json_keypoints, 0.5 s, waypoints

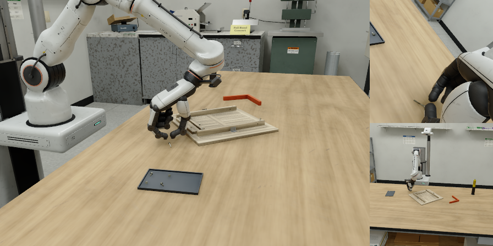R 537 -33 777, -3 -2 -100, -86 -51 3, 0, tips 25 53 155, 26 80 157, 9 62 105, -14 57 94, -30 56 85. Base. Camera 858 -901 1167, -28 90 -34, 96 29 -1
{"arm": {"points": [541.2, -31.6, 897.4, 546.0, -28.3, 777.2, 528.9, -38.6, 777.8], "thumb": [24.7, 53.1, 154.8], "index": [26.0, 80.3, 156.8], "middle": [9.3, 61.9, 104.9], "ring": [-14.1, 57.3, 93.8], "little": [-29.9, 55.8, 84.8]}, "base": [0.0, 0.0, 0.000]}

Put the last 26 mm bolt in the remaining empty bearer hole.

{"arm": {"points": [546.5, -37.9, 881.4, 550.6, -35.2, 761.0, 532.8, -45.9, 762.0], "thumb": [24.7, 53.2, 154.8], "index": [25.9, 79.3, 156.7], "middle": [9.3, 62.0, 105.1], "ring": [-14.0, 57.3, 93.9], "little": [-29.8, 55.8, 84.9]}, "base": [0.1, -0.1, 0.000]}
